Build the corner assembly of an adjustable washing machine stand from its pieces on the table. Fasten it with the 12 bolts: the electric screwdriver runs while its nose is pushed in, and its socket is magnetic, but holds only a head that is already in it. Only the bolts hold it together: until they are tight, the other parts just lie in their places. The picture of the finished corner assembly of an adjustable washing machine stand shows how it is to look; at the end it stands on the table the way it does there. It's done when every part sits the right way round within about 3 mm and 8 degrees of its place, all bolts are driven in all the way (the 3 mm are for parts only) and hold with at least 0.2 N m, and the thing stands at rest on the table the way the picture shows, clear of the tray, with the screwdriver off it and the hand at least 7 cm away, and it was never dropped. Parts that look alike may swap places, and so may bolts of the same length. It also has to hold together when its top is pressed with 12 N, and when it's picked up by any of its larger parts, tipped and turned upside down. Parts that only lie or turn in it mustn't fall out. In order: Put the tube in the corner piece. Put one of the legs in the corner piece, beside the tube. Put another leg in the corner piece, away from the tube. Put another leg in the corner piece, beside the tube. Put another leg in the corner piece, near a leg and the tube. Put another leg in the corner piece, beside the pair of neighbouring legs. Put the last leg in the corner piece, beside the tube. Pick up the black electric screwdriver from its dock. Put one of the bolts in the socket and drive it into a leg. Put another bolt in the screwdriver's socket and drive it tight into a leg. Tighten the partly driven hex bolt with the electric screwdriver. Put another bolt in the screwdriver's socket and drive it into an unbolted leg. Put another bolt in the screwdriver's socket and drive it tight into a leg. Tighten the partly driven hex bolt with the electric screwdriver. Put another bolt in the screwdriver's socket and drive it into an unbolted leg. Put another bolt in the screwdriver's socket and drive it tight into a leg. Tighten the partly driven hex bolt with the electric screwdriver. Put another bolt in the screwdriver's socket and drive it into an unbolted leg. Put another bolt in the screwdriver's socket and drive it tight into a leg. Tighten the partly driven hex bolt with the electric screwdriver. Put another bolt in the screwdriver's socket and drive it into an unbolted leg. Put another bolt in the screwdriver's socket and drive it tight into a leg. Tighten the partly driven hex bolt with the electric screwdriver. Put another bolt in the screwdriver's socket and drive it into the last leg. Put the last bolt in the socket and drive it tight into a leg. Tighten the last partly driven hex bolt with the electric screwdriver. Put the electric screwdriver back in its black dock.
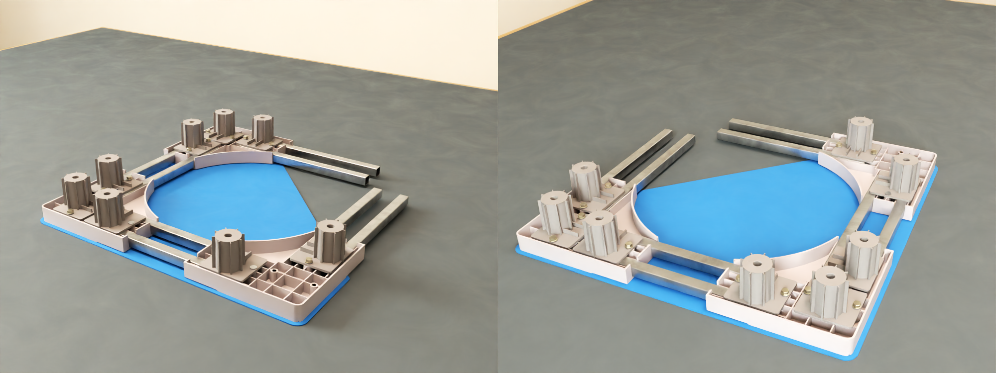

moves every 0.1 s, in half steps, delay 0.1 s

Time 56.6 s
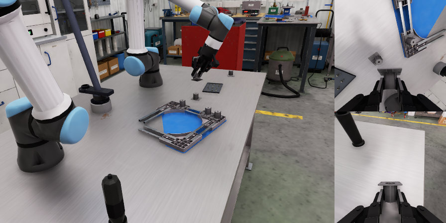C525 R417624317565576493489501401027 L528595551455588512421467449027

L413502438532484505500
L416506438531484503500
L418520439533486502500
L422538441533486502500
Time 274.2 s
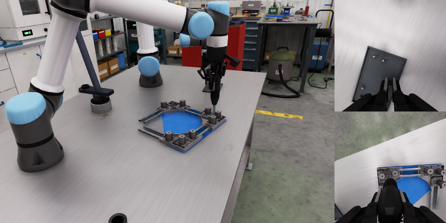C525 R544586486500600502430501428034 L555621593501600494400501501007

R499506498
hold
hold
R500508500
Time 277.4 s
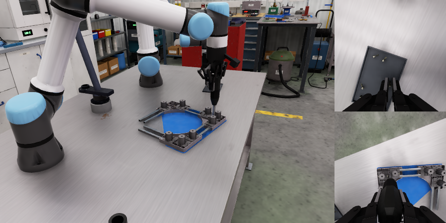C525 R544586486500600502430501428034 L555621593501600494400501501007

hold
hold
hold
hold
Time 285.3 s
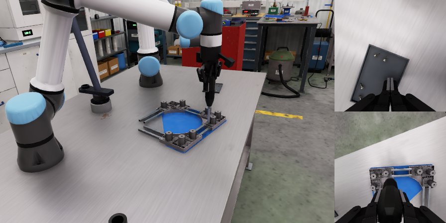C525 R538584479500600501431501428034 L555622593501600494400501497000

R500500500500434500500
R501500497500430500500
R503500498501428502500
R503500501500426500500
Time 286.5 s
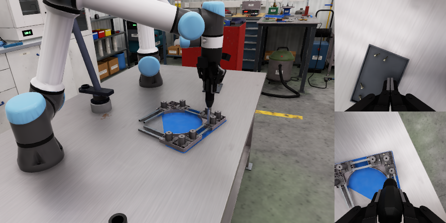C525 R538585479498600500561501420034 L555622593501600494400501497000

R493498497502578499500
R498498494501582502500
R502498496502582503500
R504500502499578503500
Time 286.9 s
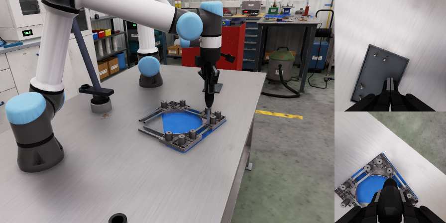C525 R538585479500600501505501400034 L555622594501600494400501497000

R501500504498576501500
R498500501500576500500
R497500499500574500500
R500500500501564502500
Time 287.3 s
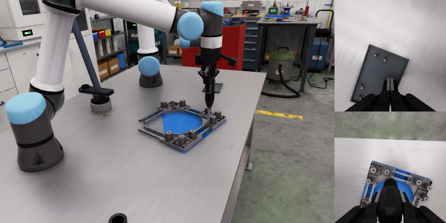C525 R538585479500600501455501411034 L555622593501600494400501497000

R500500500500538500500
R498500501500512500500
hold
R500498500
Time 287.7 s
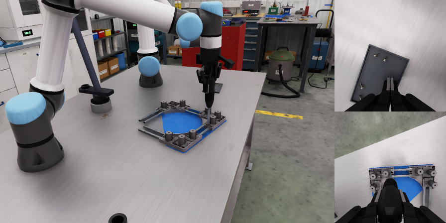C525 R538585479501600501430501429034 L555622593501600494400501497000

R500498500501500502500
hold
hold
hold
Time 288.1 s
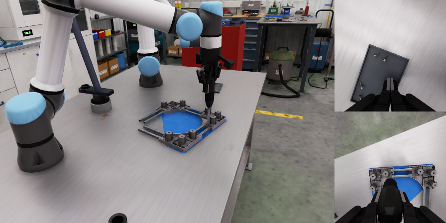C525 R538585479501600501430501429034 L555622593501600494400501497000

hold
hold
hold
R500500500
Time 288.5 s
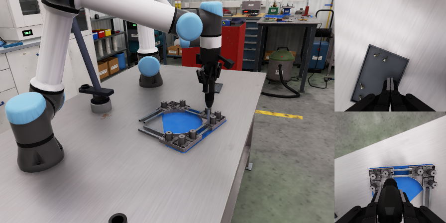C525 R538585479501600501430501429034 L555622593501600494400501497000

R500502500
R498504501
R498508501
R498510501
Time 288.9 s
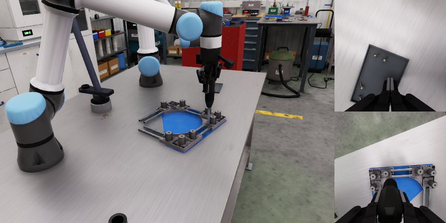C525 R538585479501600501430501429034 L555622593501600494400501497000

hold
R500508500
hold
hold
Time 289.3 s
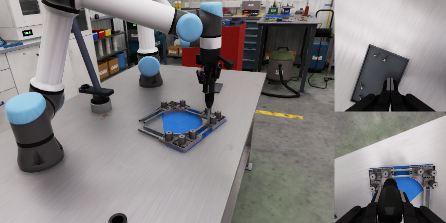C525 R538586479501600501430501429034 L555622593502600494400501497000

hold
hold
R498508501
hold
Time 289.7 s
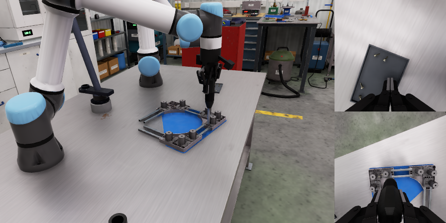C525 R538586479500600501430501429034 L555622593501600494400501497000

hold
hold
hold
hold
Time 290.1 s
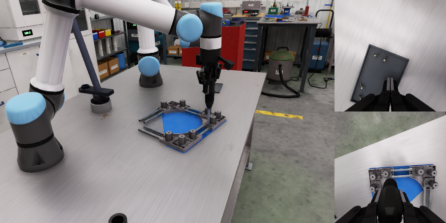C525 R538586479501600501430501429034 L555622593501600494400501497000

R500508500
hold
hold
R498506501
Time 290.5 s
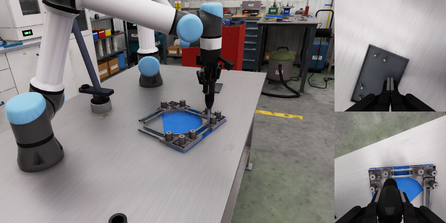C525 R538586479500600501430501429034 L555622593501600494400501497000

hold
hold
hold
R500508500
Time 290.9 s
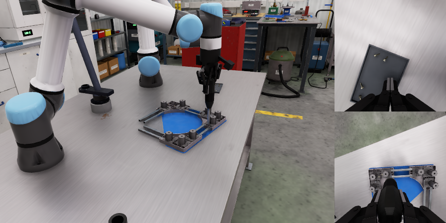C525 R538586479500600501430501428034 L555622593501600494400501497000

hold
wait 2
R498506501
R498500501
R498498501
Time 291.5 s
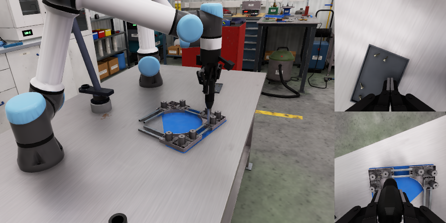C525 R538586479500600501430501429034 L555622593501600494400501497000

R498500501
hold
hold
hold
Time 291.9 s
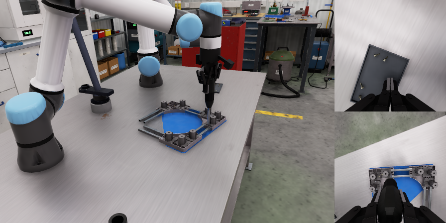C525 R538585479501600501430501429034 L555622593501600494400501497000

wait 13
L500500500500500500514
L501496502500500500509
L501492502
hold
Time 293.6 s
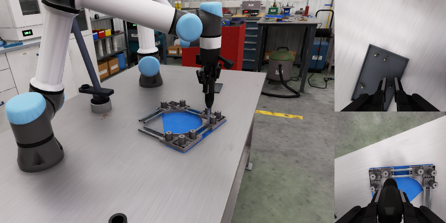C525 R538586479501600501430501429034 L555621594502600494400501497007

L500498500
hold
hold
hold
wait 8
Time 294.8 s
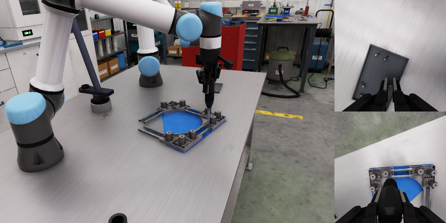C525 R538586479501600501430501429034 L555621594501600494400501497008

hold
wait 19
L500502500
L499510503
L498516504
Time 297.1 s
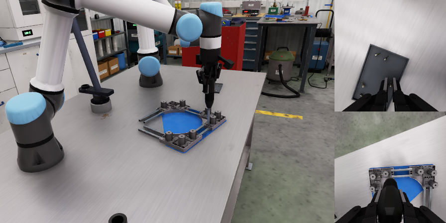C525 R538586479501600501430501429034 L555621594502600494400501497008

L499516503
L501514502
L500512500
L500508500
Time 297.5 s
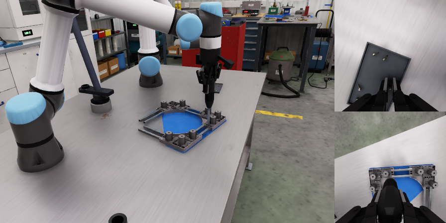C525 R538586479501600501430501429034 L555625594501600494400501497008

hold
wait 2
L500508500500500500492
hold
hold
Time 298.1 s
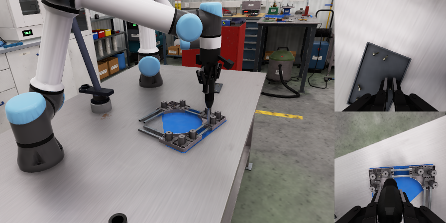C525 R538585479501600501430501429034 L555625594501600495400501497003

hold
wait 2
L500504500
L500490500
L500482500
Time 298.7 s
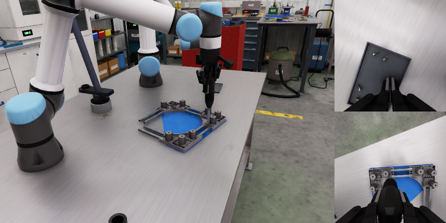C525 R538586479501600501430501429034 L555624594501600495400501497002

L500484500
hold
hold
hold
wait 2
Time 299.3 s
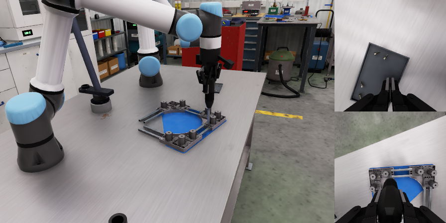C525 R538586479501600501430501429034 L555622594501600495400501497002

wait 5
R500494500 L500494500
R498474501 L499478498
R499450506501502502500 L497466492499494506500
R502426521501506502500 L497466481497482514500
R502422539500512500500 L498472468497472524500
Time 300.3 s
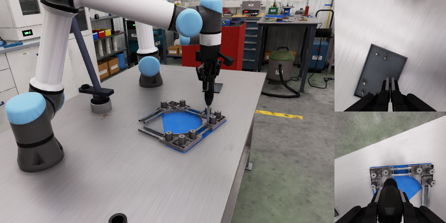C525 R537579480500600501429501429034 L555617593499600494400499493002

R505430562500518500500 L501486458498462533500
R507444582500522500500 L504494452498456537500
R505460595500526500500 L503498450501456538500
R504470603500528500500 L503498450505456540500
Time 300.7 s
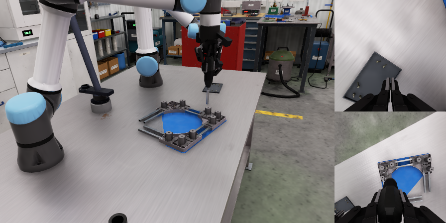C525 R538565495500600501420501441034 L555614584478597489409476465002

R505484602500528500500 L503498450506456542500
R508494605502528499500 L502498448509456542500
R508506605502528499500 L502498448511458541500
R509512600502526499500 L502498448513460542500
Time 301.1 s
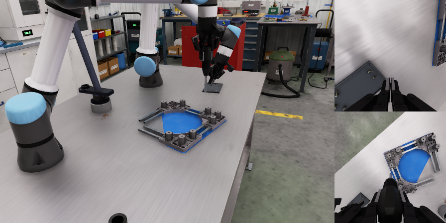C525 R539562515500600501410500457034 L556613574458589485432458440002

R514512582500522500500 L500496450517462544500
R521508560500516500500 L500496450520464544500
R528508534 L503496450522466543500
R526508517502502499500 L506496451524466544500
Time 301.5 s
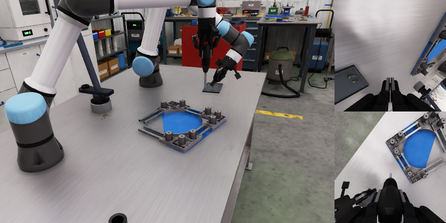C525 R543565534500600500404500473034 L556612562435573480471452417002

R516502506 L504498449525468545500
L504498449528472546500
L503498447531474547500
L503498447531478547500
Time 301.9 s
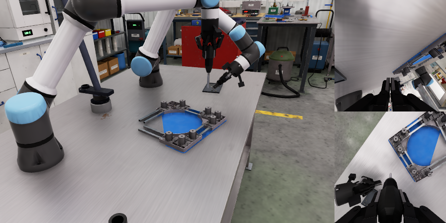C525 R545566536501600501404501474034 L557611552421556477502464407002

R500498500 L503498450531480547500
L499498455529484543500
L491500465521488532500
L481500474513492520500
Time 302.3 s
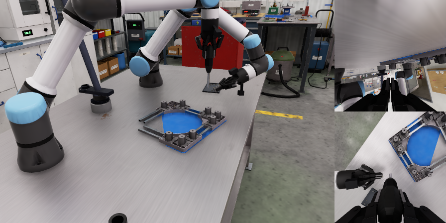C525 R545566536501600501404501473034 L557610540409532475524493403002

L473500484507496510500
L474502491
L485502496
R500498500
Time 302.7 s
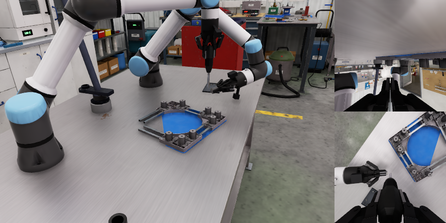C525 R545566536501600501404501474034 L552611537407526474527500404002

hold
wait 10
R503498501
R512504504
R518508505
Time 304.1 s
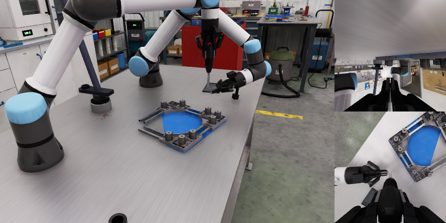C525 R546566536501600501404501473034 L552611537407527474527499404002

R514510503
R506506501500490500500
R500504500500464500500 L500498500
R500502500500442500500
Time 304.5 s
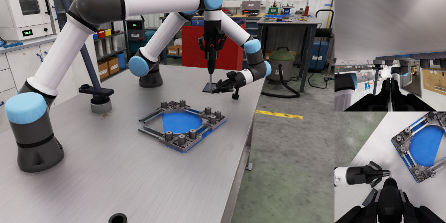C525 R548568537500600501404501471034 L552611537407527474527499404002

R502500499500430500500
R502500499500428500500
R501500502500428500500
R498500504500428500500
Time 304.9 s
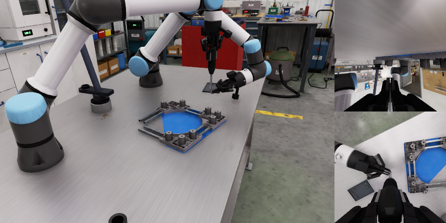C525 R549568536500600501435501424034 L552610537407527474527499404002

R496500501500428500500
R497500495502428499500
R501500494500430500500
R504500499500436500500
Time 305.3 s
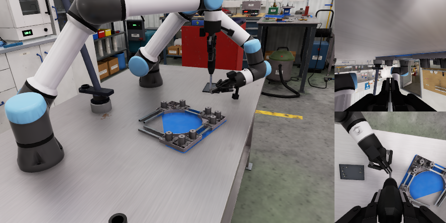C525 R548569536500600501485501401034 L552611537407527474527499404002

R503500505498454501500
R499500506
R497500502501528497500
R496500498502566499500
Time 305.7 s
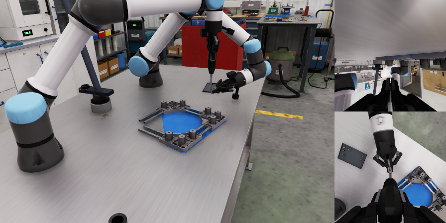C525 R549569537499600500512500401034 L552611537407527474527499404002

R502500496503580501500
R503500498501580502500
R503500501500580500500 L501500502
R499498503499580498500
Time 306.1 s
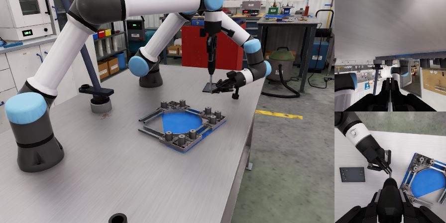C525 R549569536499600501451501413034 L552610537407527474527499404002

R499498503499578498500
R500498500500578500500
R502498499500574500500
R502498499500562500500
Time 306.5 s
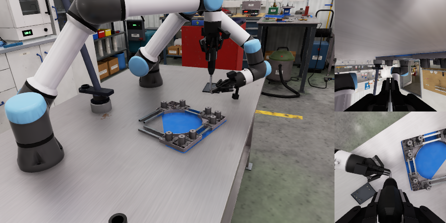C525 R549569537501600501411501455034 L552610537407527474527499404002

R500498500500538500500
R500498500
hold
hold
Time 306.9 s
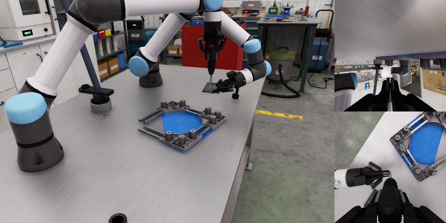C525 R549569537501600501403501477034 L552610537407527474527499404002

hold
hold
R500500500
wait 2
R500500500
L500500500500500500514
R500498500 L500500500500500500509
R500496500
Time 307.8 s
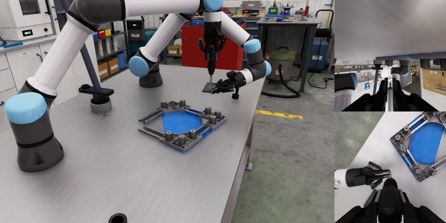C525 R549569537501600501403501477034 L552611537407527474527500404021

hold
hold
hold
hold
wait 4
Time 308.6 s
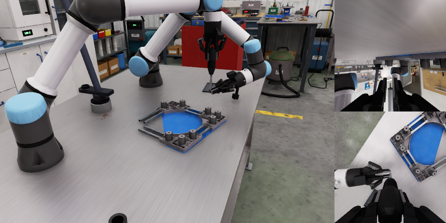C525 R549569537501600501403501477034 L552611537407527474527499404015

hold
hold
hold
hold
hold
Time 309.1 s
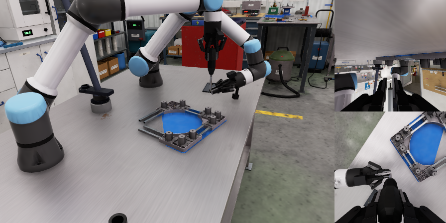C525 R549569537501600501403501477034 L552611537407527474527499404015

hold
hold
hold
hold
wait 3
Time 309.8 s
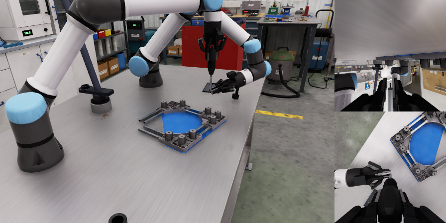C525 R549569537501600501403501477034 L552611537407527474527499404015

hold
hold
hold
hold
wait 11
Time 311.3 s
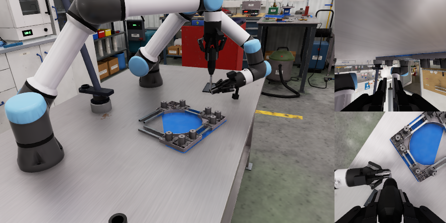C525 R549569537501600501403501477034 L552611537407527474527499404015

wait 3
R498488497 L508498502
R498474494 L523494506
R492464477500496500500 L532490512495502496500
R479468447498490501500 L534490518486504490500
R468472420500486500500 L527494523473508482500
